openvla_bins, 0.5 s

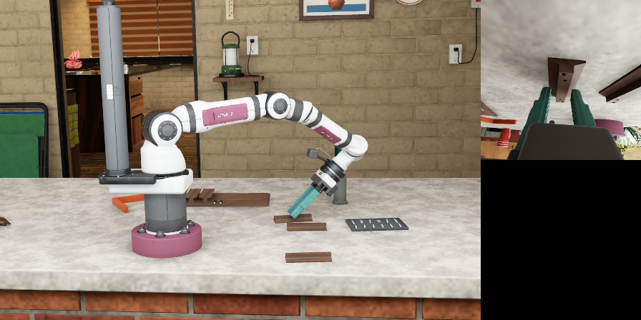R 147 143 1752, -69 73 4, 13 18 -98, 26. Camera 487, -2 -98 -18

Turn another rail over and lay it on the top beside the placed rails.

128 128 128 128 128 128 28
